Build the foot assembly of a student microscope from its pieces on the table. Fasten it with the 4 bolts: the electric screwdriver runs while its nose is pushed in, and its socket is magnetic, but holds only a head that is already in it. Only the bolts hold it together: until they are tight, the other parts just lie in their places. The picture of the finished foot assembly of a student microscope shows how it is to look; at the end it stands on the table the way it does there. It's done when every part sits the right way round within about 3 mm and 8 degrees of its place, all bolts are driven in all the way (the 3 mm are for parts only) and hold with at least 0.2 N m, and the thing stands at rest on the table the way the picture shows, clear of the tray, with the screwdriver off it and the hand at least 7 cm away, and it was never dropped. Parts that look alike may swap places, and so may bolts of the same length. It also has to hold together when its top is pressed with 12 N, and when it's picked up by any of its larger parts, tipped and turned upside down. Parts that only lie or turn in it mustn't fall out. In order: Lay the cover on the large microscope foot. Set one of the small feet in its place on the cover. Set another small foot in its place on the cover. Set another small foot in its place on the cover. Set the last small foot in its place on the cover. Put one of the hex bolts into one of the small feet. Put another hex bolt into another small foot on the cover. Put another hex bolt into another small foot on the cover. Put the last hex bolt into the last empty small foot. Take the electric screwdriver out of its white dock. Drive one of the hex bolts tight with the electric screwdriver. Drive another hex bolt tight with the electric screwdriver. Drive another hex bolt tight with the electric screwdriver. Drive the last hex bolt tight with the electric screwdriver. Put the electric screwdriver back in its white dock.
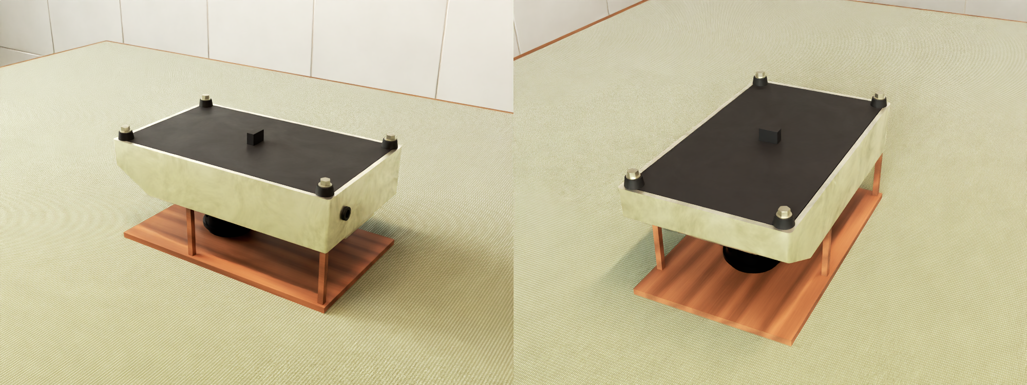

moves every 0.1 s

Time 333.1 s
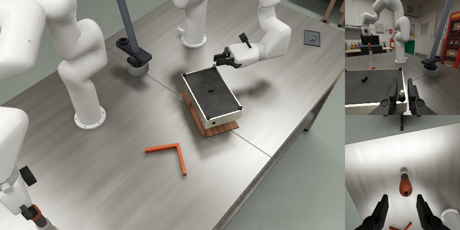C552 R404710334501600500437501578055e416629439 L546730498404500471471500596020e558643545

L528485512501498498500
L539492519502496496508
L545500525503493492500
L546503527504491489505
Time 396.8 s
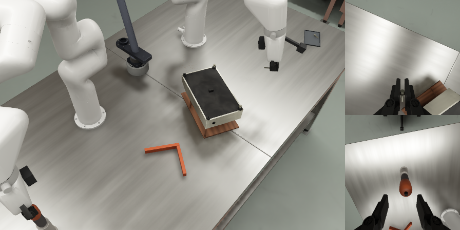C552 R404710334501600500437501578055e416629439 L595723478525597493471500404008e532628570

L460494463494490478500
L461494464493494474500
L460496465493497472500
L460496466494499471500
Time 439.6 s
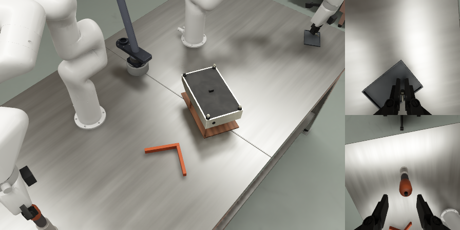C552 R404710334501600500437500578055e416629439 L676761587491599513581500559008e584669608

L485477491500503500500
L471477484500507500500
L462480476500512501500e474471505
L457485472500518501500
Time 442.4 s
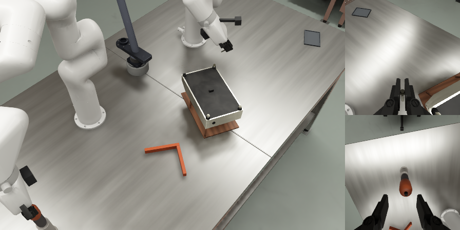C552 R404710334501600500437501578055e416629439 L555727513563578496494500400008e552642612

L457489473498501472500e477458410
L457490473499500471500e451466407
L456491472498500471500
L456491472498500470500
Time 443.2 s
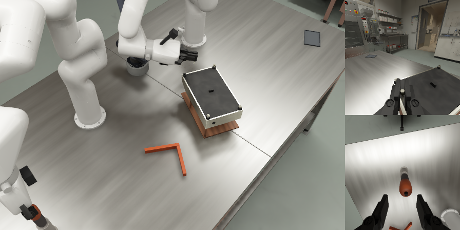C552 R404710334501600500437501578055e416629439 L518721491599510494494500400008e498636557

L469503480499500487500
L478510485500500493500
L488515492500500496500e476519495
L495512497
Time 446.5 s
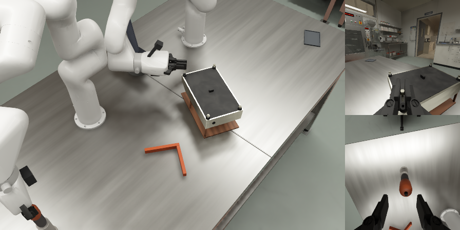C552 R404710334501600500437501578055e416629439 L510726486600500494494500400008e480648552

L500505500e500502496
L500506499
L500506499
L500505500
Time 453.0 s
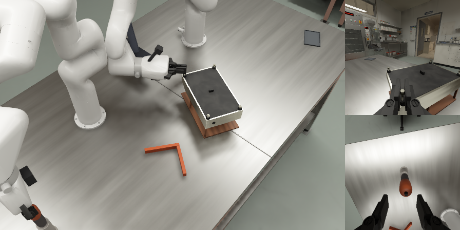C552 R404710334501600500437501578055e416629439 L510731485600500494494500400008e479651549

L501501503
L500501503
L498501502
L497501502
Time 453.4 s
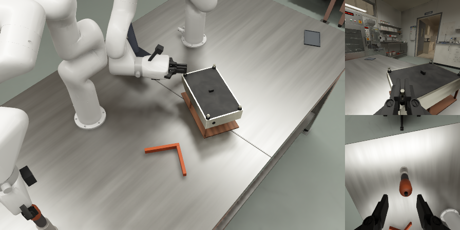C552 R404710334501600500437501578055e416629439 L510731486600499494494499400008e479651550

L496501501
L496502499
hold
L499501499
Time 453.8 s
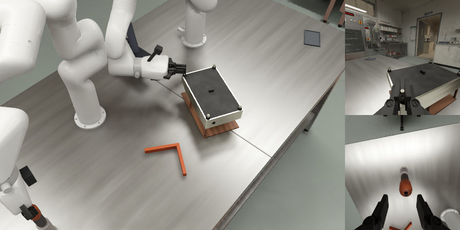C552 R404710334501600500437501578055e416629439 L510731485600499494494500400008e478651549

L501500500
hold
hold
hold
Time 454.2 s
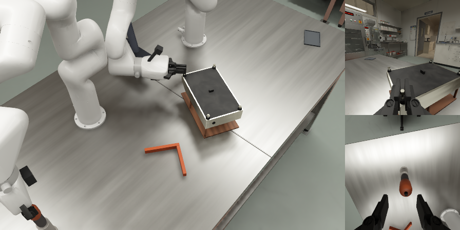C552 R404710334501600500437501578055e416629439 L510731485600500494494500400008e478651549

hold
hold
hold
hold
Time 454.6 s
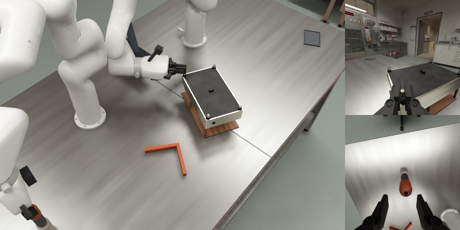C552 R404710334501600500437501578055e416629439 L510731485600500494494500400008e478651549

hold
L500501501
hold
L500502500e502500497
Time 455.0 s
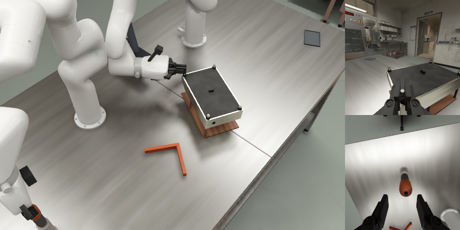C552 R404710334501600500437501578055e416629439 L510731486600500494494500400008e478651549

L500503500
L500503500
L500503500
L500504500
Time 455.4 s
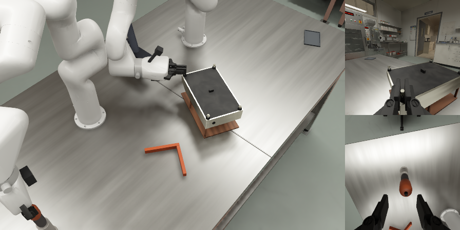C552 R404710334501600500437501578055e416629439 L510733486600500494494500400008e478652548

L499504500e501501496
L499504500
L499505500
L499506500
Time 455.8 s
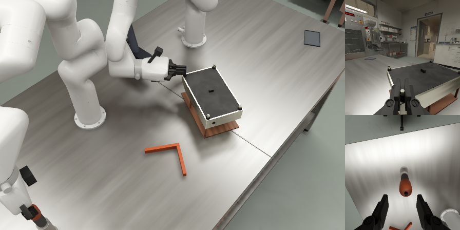C552 R404710334501600500437501578055e416629439 L510733486600498494494500400008e478652547

L500500500
hold
hold
hold
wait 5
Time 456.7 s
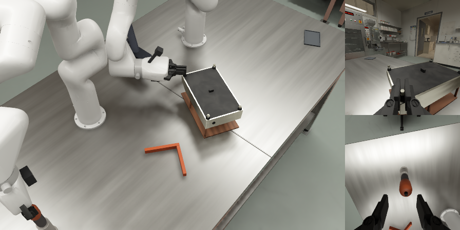C552 R404710334501600500437501578055e416629439 L510733486600500494494500400008e479652548

L499500500500500500514
L499500500500500500512
hold
hold
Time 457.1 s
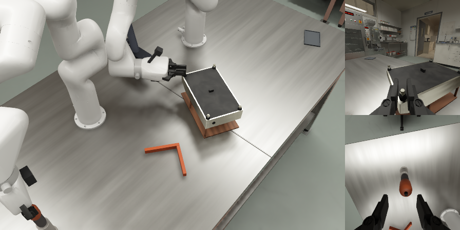C552 R404710334501600500437501578055e416629439 L510733486600500494494500400020e478652548

hold
hold
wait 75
L499497500
L498494500
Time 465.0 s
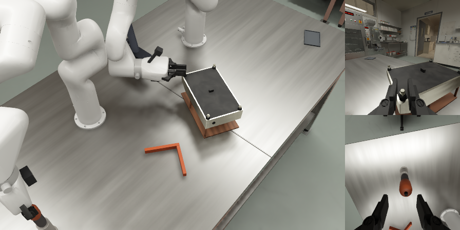C552 R404710334501600500437501578055e416629439 L510733486600499494494500400020e479652548

L500487498500500502500
L506481496500500504500e509486512
L520481492500500510500e519476518
L532488492501500516500e532469520
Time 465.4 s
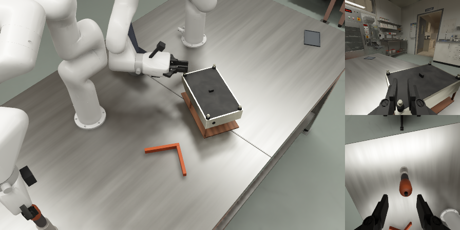C552 R404710334501600500437500578055e416629439 L512726484600507493493500400020e483646553

L540490492502500523500
L537495496502501527500
L537496497501500529500
L538498499502500529500
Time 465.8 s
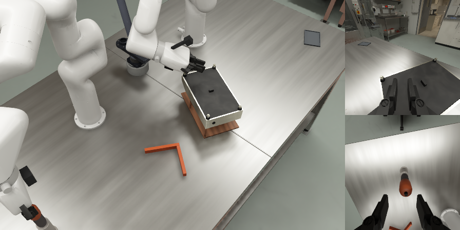C552 R404710334501600500437500578055e416629439 L529723481591542494494500400020e508631560

L537498500502500529500
L536498502502501529500
L537497503501500530500
L536497505501500529500
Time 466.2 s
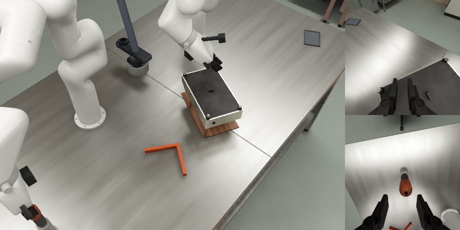C552 R404710334501600500437500578055e416629439 L544723482565576496494500400020e539629573

L535497506502500529500
L537497508502500529500
L535497509502500528500
L537497510502499528500e529520527
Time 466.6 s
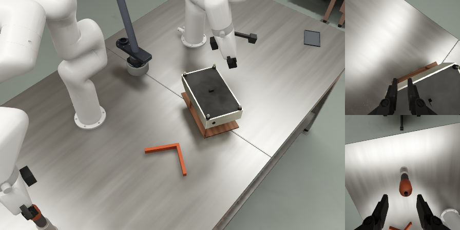C552 R404710334501600500437500578055e416629439 L559721485529596498493500400020e560637588

L540496512501499525500
L542495515501500519500
L549494521501500512500
L550493525
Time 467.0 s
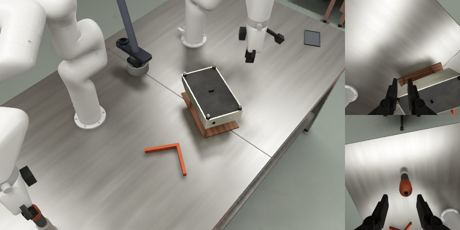C552 R404710334501600500437500578055e416629439 L577720492501600500493500400020e569645597

L549493528
L547494530
L546495533
L541495534
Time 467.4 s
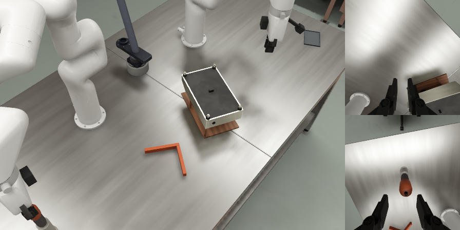C552 R404710334501600500437501578055e416629439 L597717504500600500493500400020e568649607

L540495536
L541495540
L539495543
L535495544e493511520
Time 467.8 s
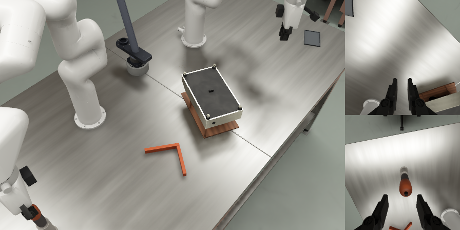C552 R404710334501600500437501578055e416629439 L614715521500600500493500400020e565652616

L532497544
L530499547
L526500547
L524501547e489510517
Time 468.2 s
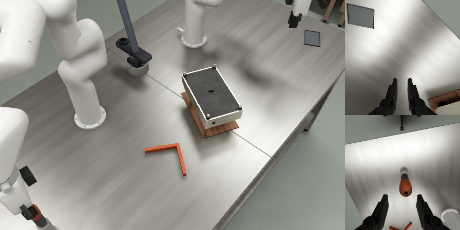C552 R404710334501600500437501578055e416629439 L626714540500600500493500400020e561657624

L519503545
L514507541
L508512530
L503517516
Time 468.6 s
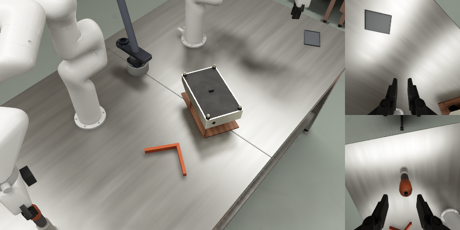C552 R404710334501600500437501578055e416629439 L633717557500600500494500400020e556661631

L501515505
L500510502
L500505500
L500502500
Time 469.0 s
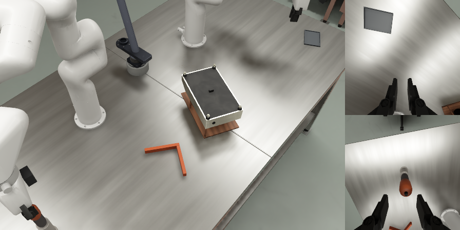C552 R404710334501600500437500578055e416629439 L633722558500600500493500400020e555662632

hold
hold
hold
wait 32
R499503502
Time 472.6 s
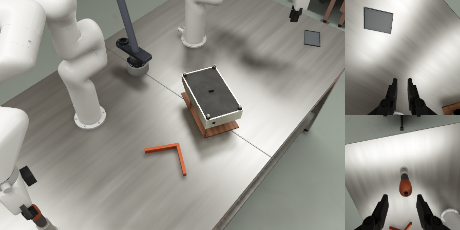C552 R404710334501600500437501578055e416629439 L633722558500600500493500400020e555662632

R498508504500500500503
R497517505500500500503
R497526505500500500494
R498532504
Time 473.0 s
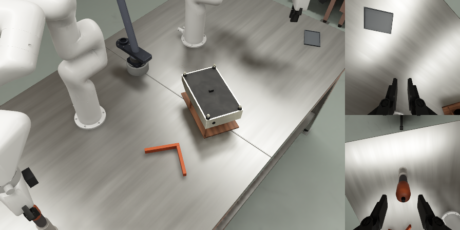C552 R403717336501600500437500578058e416629439 L633722558500600500493500400020e555662632

R499533502500500500490
R500526500
R500520501
R500509499
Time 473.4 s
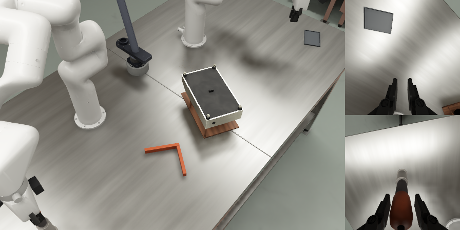C552 R403728336501600500437500578048e420630435 L633722558500600500493500400020e555662632

R500505500
hold
hold
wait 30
R500500500500500500460
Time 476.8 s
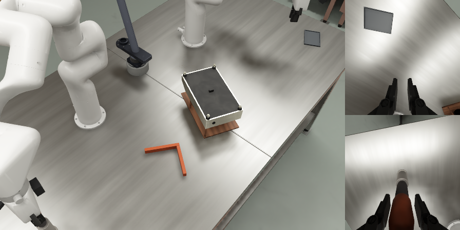C552 R403729336501600500437500578048e420630434 L633722558500600500493500400020e555662632

R500500500500500500460
R500500500500500500460
R500500500500500500460
R500500500500500500463
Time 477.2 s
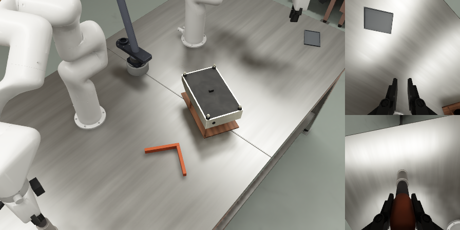C552 R403729336501600500437500578034e420630434 L633722558500600500493500400020e555662632

hold
hold
hold
hold
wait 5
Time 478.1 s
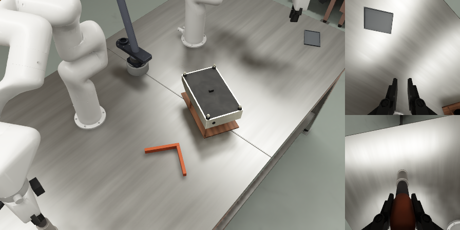C552 R403729336501600500437501578034e420630435 L633722558500600500493500400020e555662632

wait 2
R500500501
R500494501
R500486500
R500472500
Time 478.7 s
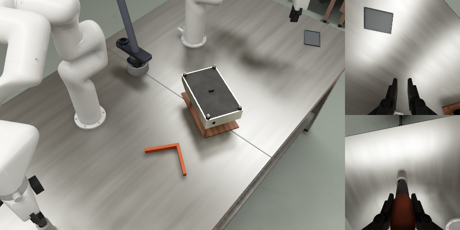C552 R403726337500600500437500578034e419630436 L633722558500600500493500400020e555662632

R501460499
R500455499
R500456499
R500464498
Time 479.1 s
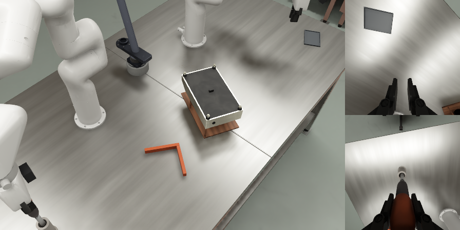C552 R403709337501600500437501578034e414628441 L633722558500600500493500400020e555662632

R500474498
R500488500
R500494499
hold
hold
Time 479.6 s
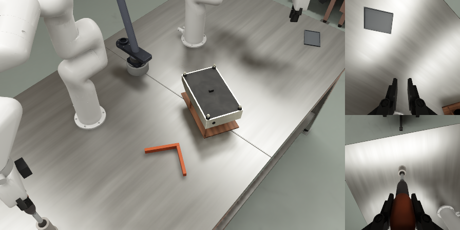C552 R403704336501600500437500578034e413628442 L633722558500600500493500400020e555662632

hold
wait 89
R500497500
R501494500
R505489503
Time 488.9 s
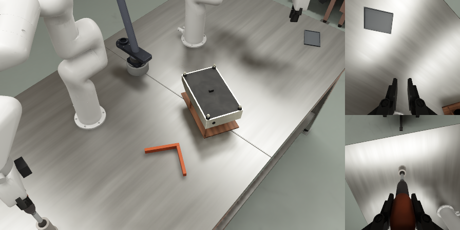C552 R403703337501600500437500578034e413628442 L633722558500600500493500400020e555662632

R513484508500502500500
R524482515499505501500
R536485522499508501500
R542489525499513502500
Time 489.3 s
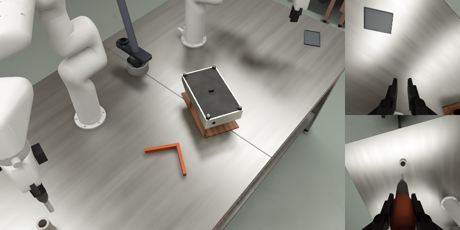C552 R415697344499600499444501583034e406628450 L633722558500600500493500400020e555662632

R544491528500518503500
R544492528499523503500
R542494529499526503500
R542495529499528503500
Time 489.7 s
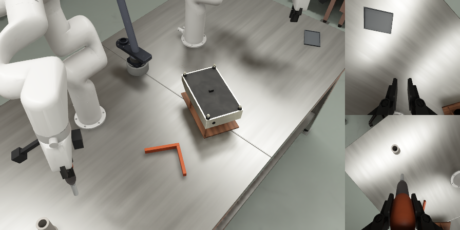C552 R433694356494600498475500597034e402629457 L633722558500600500493500400020e555662632

R541495528500528504500
R543495529500529504500
R544495528501528504500
R545494528501528504500
